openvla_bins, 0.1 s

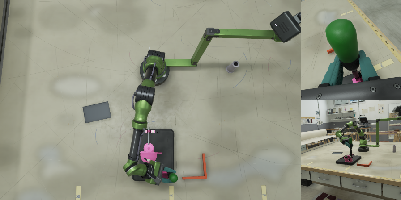R 97 353 1115, 81 32 50, -26 95 -19, 36. Camera 1364, 1 -18 -98

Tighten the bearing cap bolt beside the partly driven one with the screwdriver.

128 128 128 128 128 128 55
